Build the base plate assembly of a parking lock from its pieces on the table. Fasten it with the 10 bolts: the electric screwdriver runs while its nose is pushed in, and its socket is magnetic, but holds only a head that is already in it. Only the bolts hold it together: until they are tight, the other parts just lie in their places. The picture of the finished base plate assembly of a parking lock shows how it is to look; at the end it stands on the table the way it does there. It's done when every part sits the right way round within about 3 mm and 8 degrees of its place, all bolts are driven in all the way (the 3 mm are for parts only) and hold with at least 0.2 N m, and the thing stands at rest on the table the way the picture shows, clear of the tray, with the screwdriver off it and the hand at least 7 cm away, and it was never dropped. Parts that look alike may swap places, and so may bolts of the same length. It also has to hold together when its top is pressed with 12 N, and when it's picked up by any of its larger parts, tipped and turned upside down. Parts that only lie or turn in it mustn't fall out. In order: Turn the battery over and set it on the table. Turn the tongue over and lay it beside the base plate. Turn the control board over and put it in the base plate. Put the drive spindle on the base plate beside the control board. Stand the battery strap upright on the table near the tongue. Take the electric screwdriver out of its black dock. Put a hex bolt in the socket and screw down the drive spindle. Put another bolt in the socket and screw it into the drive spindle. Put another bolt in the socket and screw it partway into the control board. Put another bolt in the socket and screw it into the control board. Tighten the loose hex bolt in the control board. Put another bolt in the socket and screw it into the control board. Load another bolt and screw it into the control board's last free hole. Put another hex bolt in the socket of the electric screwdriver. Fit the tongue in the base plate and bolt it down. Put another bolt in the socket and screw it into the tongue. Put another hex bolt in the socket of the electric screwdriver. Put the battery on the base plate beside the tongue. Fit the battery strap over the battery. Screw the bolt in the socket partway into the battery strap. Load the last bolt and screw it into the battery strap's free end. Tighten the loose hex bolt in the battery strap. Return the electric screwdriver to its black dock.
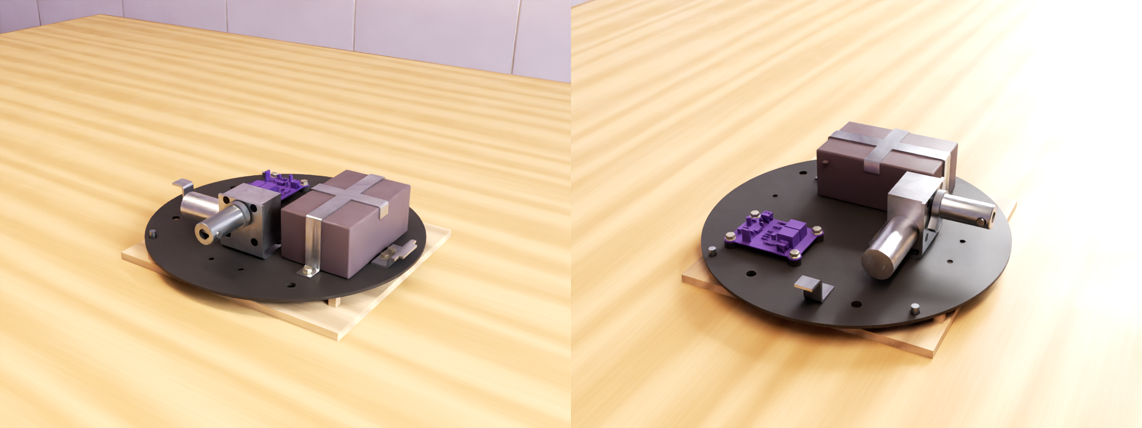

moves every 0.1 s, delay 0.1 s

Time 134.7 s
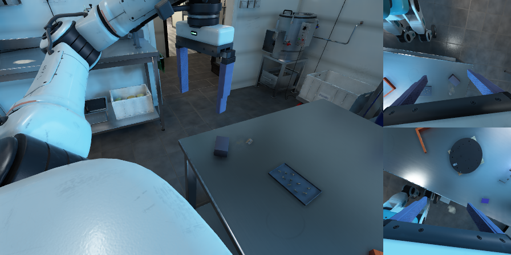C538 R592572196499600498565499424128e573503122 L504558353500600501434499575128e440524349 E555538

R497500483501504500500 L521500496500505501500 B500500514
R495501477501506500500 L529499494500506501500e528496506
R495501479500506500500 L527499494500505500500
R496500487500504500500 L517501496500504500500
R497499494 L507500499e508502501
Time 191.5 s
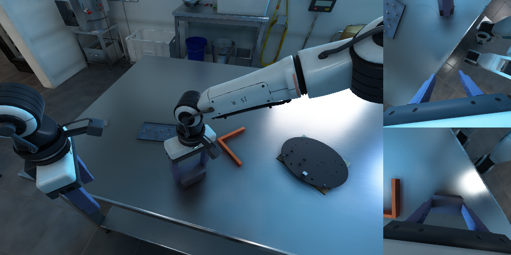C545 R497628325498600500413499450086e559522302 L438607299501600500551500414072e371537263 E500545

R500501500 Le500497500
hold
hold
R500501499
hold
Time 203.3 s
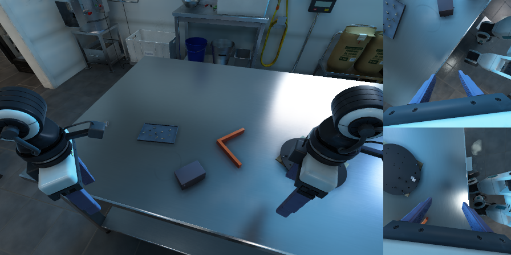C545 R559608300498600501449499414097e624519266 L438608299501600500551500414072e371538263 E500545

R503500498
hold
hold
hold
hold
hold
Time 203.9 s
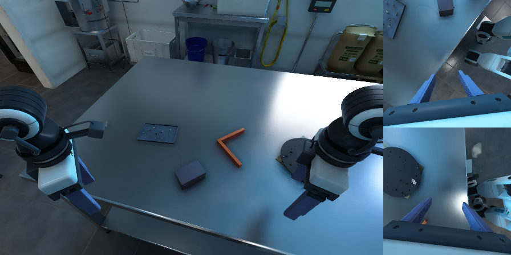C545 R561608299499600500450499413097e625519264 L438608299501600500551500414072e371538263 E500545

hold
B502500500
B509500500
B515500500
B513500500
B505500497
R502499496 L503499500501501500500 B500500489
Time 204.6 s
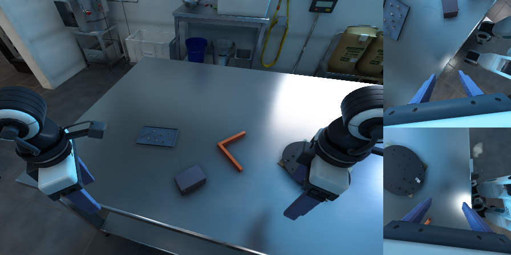C546 R561608298499600500450499413097e625519263 L438609298501600500551500414072e371538262 E500545

R507499493500502500500 L507499503501503500500 B499500478
R512500493500504500500 L512500508500504500500 B499500467
R514500491500505500500 L514500510500504500500 B499500456
R513500489500505500500 L514499509500504500500 B500500447
R512500489500504500500 L514500508500504500500 B500500439
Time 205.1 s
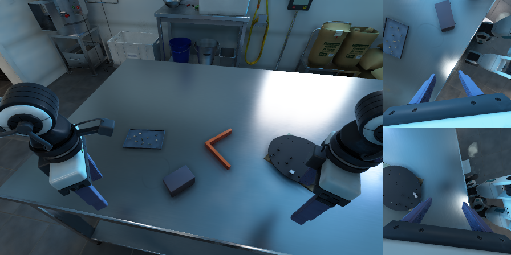C545 R566607295499600500446499416097e629521258 L443608302501600501546500411072e374538268 E500545

R510501491500503500500 L512500508500504500500 B500500433
R509500492500503499500 L510500506500504500500 B500500428
R507500493500503499500 L508499504 B500500426
R505500496 L506500503501501500500 B500500425
R503500498500501500500 L503500502501501500500 B500500426
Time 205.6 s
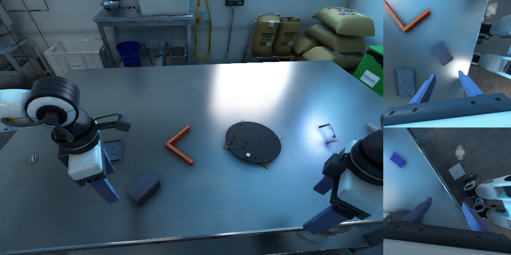C545 R571608291499600500440500420097e633525249 L449608305501600500540500408072e379539274 E500545

R500500499 L500500500 B500500429
R497500501 L497500499 B500500434
R495500504500498499500 L495500497500498500500 B500500440
R494500506500497500500 L493500496500497500500 B500500448
R492500507500497500500 L490500495500497500500 B500500457
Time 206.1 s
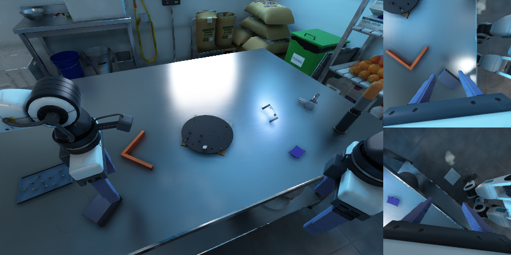C545 R571608291499600500440500420097e633525250 L448608305500600500540500408072e379539274 E500545

R490500509500497500500 L488500493500497500500 B500500467
R488500510499496500500 L487500492500496500500 B500500478
R487499511499495500500 L486500491500495500500 B500500490
R486499511500495500500 L485500491500495500500
R488500509501496500500 L487501492500496500500
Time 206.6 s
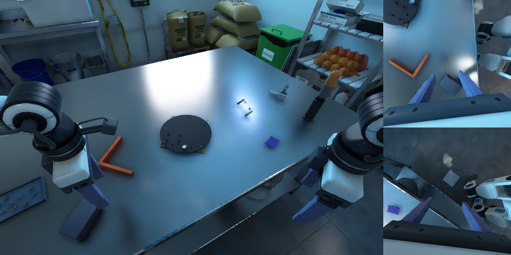C545 R565608296499600499446499416097e628521259 L442608301500600501547500412072e374539267 E500545

R493500505 L493501494
R497500503500499500500 L497500497
hold
hold
hold
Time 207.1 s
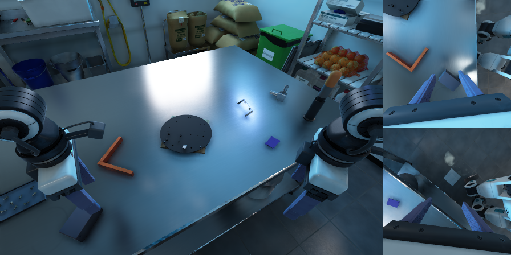C545 R561608299499600500450499413097e625520264 L438608299500600501550500413072e371539262 E500545

R500500500 L500500499500499500500
hold
L500500500500500500500
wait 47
E504499
E521497
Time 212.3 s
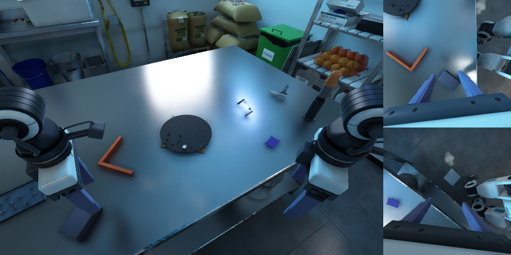C545 R561608299499600500450499414097e625520264 L438608299500600501550500414072e371539263 E500545

E549493
E581489
E610485
E633483
E646481
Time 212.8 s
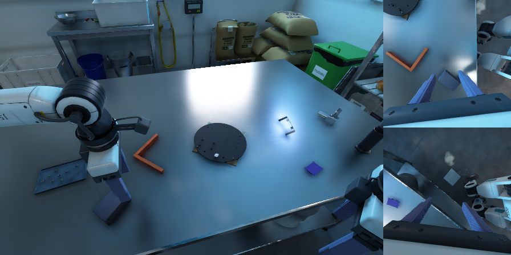C543 R579608276499600500426499433097e630521224 L461609313501600500522500403072e387539299 E517543

E649480
E641481
E624484
E598487
E565491
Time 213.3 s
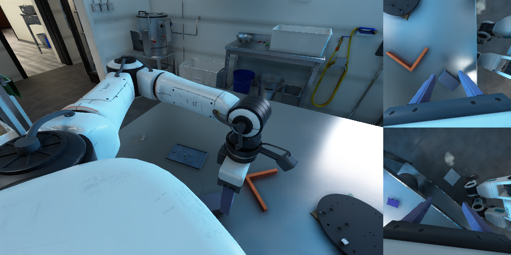C537 R588611206499600501400499504097e588523133 L531611315501600500447500415072e468542357 E562537

hold
hold
hold
hold
hold
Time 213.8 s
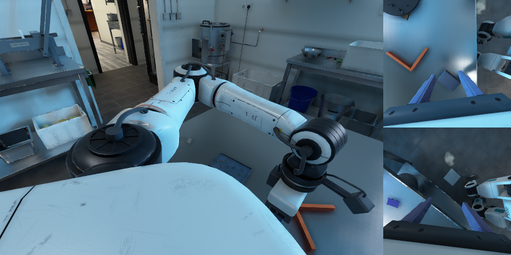C535 R581611186500600501404499527097e564524115 L550612305501600500429500429072e498542361 E575535

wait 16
L500500500500500500474
L499500503500498500500
L497501506500494500500
L493502513500488500500
L490502521500481500500
L487503528500475500500
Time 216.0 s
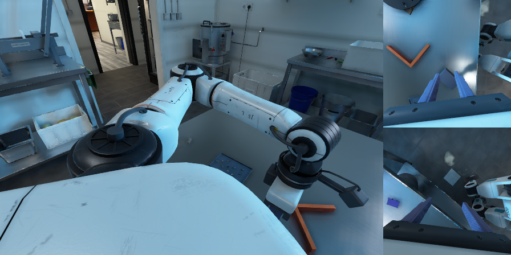C535 R581611186500600501404499527097e564524115 L548612308501600500437500423046e494542361 E575535

L484504533500472500500
L483503534500470500500
L484503533500469500500
L484503532500469500500
L483504532501469500500
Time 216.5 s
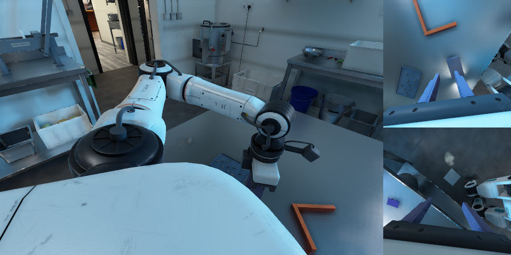C535 R581611186500600501404499527097e564524115 L540614326501600499486499401046e473541363 E575535

L483505532501469500500
L485504533500470500500
L485502534500470500500
L485501534501469500500
L484502534501469500500
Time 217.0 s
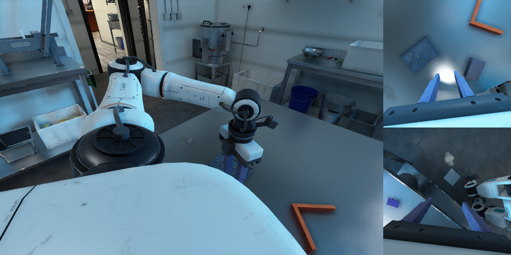C535 R581611186500600501404499527097e564524115 L530616347501600500550499414046e454538359 E575535

L483502534500470500500e480500493
L482502534500470500500
L483500534500469500500
L483501534500469500500
L484503534501470500500
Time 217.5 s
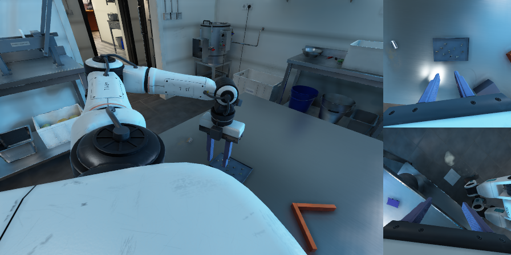C535 R581610186500600501404500527097e564523115 L521616365501600500588499452046e446536356 E575535

L485504533501470500500e493501497
L485504533500470500500
L484503534500470500500
L482503533501469501500
L483502533501469501500
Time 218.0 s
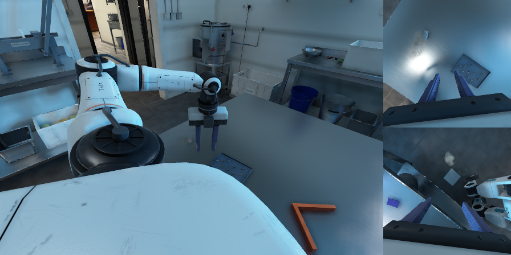C535 R581611186500600501404499527097e564523115 L510618386501600501599499516046e443536354 E575535

L485501534501470500500
L486501534500470500500e504504502
L485503533500470500500
L484503532501469500500
L484503533501469500500
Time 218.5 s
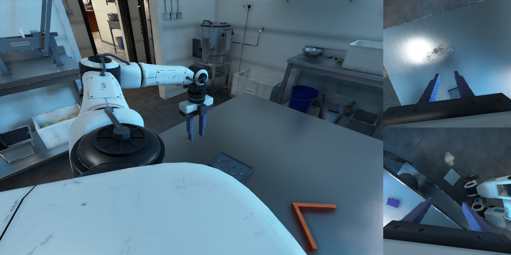C535 R581610186500600501404499527097e564523115 L501619402500600500576499565046e445536355 E575535

L486507531501473500500
L487514526501477501500
L490520519500483500500
L494525512500491500500
L497522507501496500500
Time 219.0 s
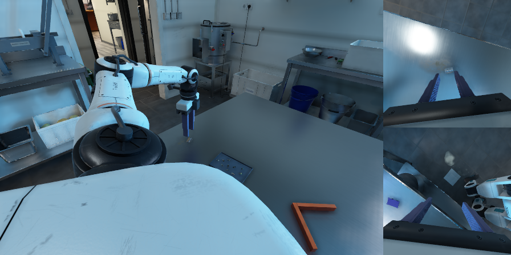C535 R581610186500600501404499527097e564523115 L493625417500600500537500593046e452537358 E575535

L499515502
L499507500
hold
hold
L500500500
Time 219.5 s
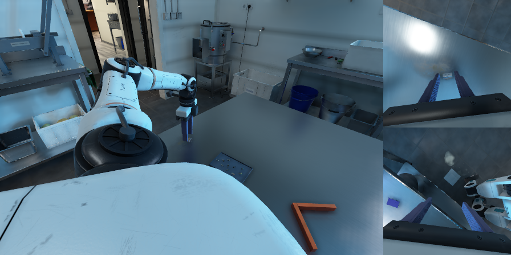C535 R581610186500600501404499527097e564523115 L492632419500600501534499594046e454538359 E575535

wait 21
L502502500500500501500
L504505499
L504507498
L504509497
L502508498
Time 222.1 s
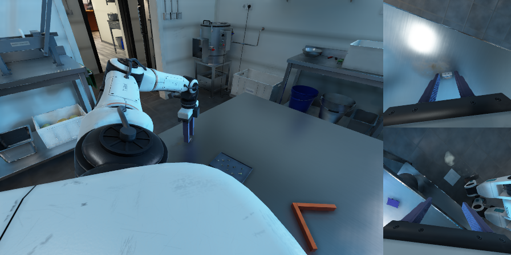C535 R581610186500600501404499527097e564523115 L494634418499600501534499594046e456539359 E575535

L500506499
L499503499500499500500
hold
hold
L500500501500500500460
L500500501500500500460
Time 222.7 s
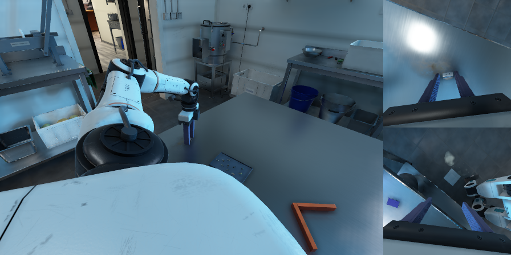C535 R581610186500600501404499527097e564523115 L494637417499600501533499594046e456539360 E575535

L500500500500500500460
L500500500500500500460
L500500500500500500490
L500500500500500500490
L500500500500500500490
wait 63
E498501
E483502
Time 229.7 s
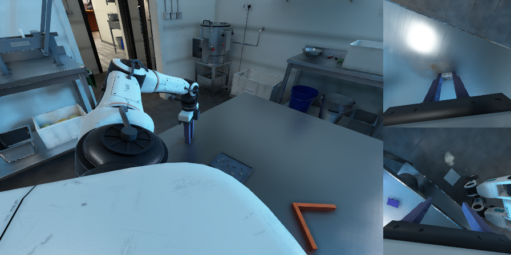C535 R581610186500600501404499527097e564523115 L494637418499600501533499594032e457539360 E575535

E457504
E425506
E395508
E371510
E356511
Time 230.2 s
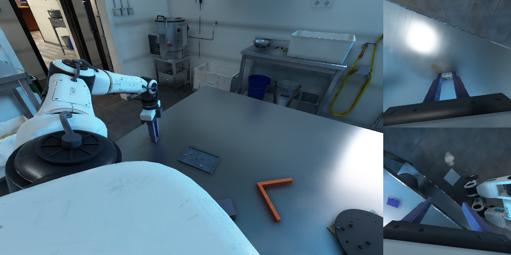C537 R590610210499600501400499499097e592523137 L442636409499600501506499600032e422539343 E559537

E351512
E357511
E372510
E396508
E428506
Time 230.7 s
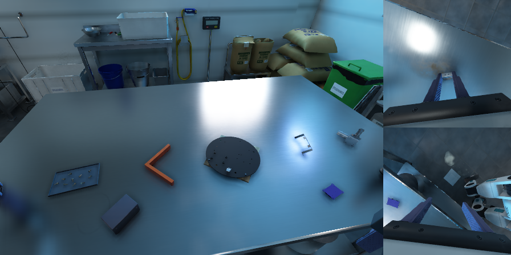C540 R573608285499600500434499425097e629521238 L326635306499600500429499570032e362537247 E511540

hold
hold
hold
hold
hold
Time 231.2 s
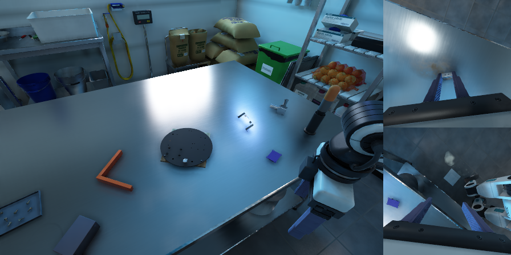C541 R561608298499600500450499414097e625521263 L315635273499600500417499556032e361537222 E500541

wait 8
R500500500500500500460
R499500501500500501460 L500498500
R497500502500499503460 L500495500
R494500504500498506500 L500488500
R491499507501498509462 L501481499
R488499509501497511500 L503477499500501499500
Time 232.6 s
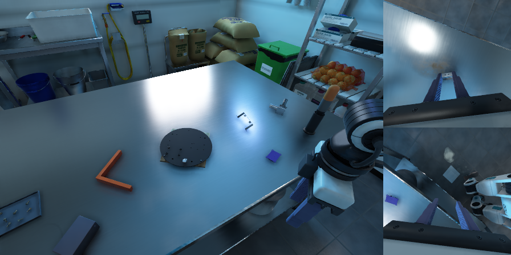C541 R559608299491600500452496412038e627523261 L315629272498600500417499556032e362536219 E500541

R485499510501496513500 L505475500500503499500
R484498510501496514500 L514479504500506497500
R484497510502497515500 L525485508500509493500
R485496511502497515500 L536490512501513491500
R487496511502496514500 L545492514502516489500
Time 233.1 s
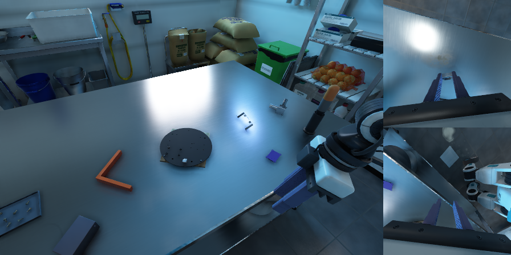C541 R551606305467594501460487409038e629527257 L323620275505600500424504565032e362535216 E500541

R487496510502496514500 L549493514503518488500
R486497510502497514500 L550494516504518487500
R486497510503497514500 L551495516505518487500
R486496510503497514500 L551495517505518487500
R487496511503497514500 L551494516506518488500e499506506
